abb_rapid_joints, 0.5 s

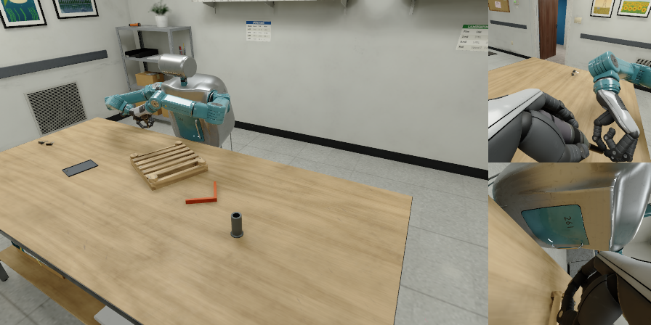R joints 86 58 -59 126 131 -67 -93, 398 -97 111, 19 56 -81, -81 56 20, 0, tips 18 39 106, 20 51 108, 7 45 63. L joints 117 34 -80 106 119 -52 39, 459 -41 208, -56 -44 -70, -67 74 8, 25, tips 19 -27 124, 24 -65 123, 6 -68 123. Torso joints 108. Base. Camera 1487 1180 761, -75 -45 -49, -50 87 -2
T_ROB_R: MoveAbsJ [86.2,58.1,-59.4,125.8,130.8,-67.0,-93.4], vmax, fine, tool0;
T_ROB_R: g_MoveTo 0.0;
T_ROB_R: Set_thumb [18.0,38.6,106.0];
T_ROB_R: Set_index [19.7,50.8,108.3];
T_ROB_R: Set_middle [6.8,44.9,62.6];
T_ROB_L: MoveAbsJ [117.1,33.6,-80.4,106.3,119.4,-51.7,39.1], vmax, fine, tool0;
T_ROB_L: g_MoveTo 24.8;
T_ROB_L: Set_thumb [19.1,-26.8,123.9];
T_ROB_L: Set_index [23.7,-65.4,123.5];
T_ROB_L: Set_middle [5.7,-67.8,123.1];
Set_torso [108.0];
Set_base [0.0,0.0,0.0];

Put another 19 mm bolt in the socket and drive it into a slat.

T_ROB_R: MoveAbsJ [86.3,58.1,-59.3,125.8,130.8,-67.0,-93.3], vmax, fine, tool0;
T_ROB_R: Set_thumb [19.1,43.7,103.0];
T_ROB_R: Set_index [20.3,46.0,105.6];
T_ROB_R: Set_middle [6.8,44.6,63.2];
T_ROB_L: MoveAbsJ [116.8,33.4,-80.9,107.3,118.3,-50.6,40.1], vmax, fine, tool0;
T_ROB_L: g_MoveTo 10.1;
T_ROB_L: Set_thumb [19.7,-58.8,110.9];
T_ROB_L: Set_index [21.7,-52.5,119.3];
T_ROB_L: Set_middle [5.5,-53.2,117.3];
Set_base [0.1,0.0,0.0];
